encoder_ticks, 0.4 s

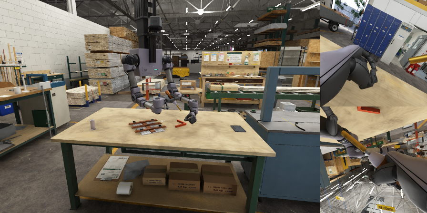R joints 7 -7 79 -92 95 -46, 434 40 1078, 37 80 47, -65 58 -48, 0, tips 35 62 104, 21 37 69, 5 36 69, -11 31 65, -25 29 62. L joints 16 0 67 79 -58 -24, 537 29 874, -9 -91 -40, -97 17 -17, 0, tips 15 -42 108, 21 -52 109, 5 -44 68, -11 -41 61, -27 -38 55. Torso joints 553. Base. Camera 1530 -1013 1384, -76 59 -26, 61 79 0
2126,1973,2945,1003,3124,1524,0,35,62,104,21,37,69,5,36,69,-11,31,65,-25,29,62,2229,2043,2805,2952,1391,1779,0,15,-42,108,21,-52,109,5,-44,68,-11,-41,61,-27,-38,55,553,0,0,2048

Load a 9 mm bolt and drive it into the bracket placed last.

2189,1985,2781,1003,3118,1429,0,34,65,102,22,47,57,5,46,57,-12,42,52,-27,39,44,2193,2044,2882,2932,1376,1827,0,17,-43,107,21,-49,106,5,-44,68,-12,-41,61,-27,-38,55,553,0,0,2048
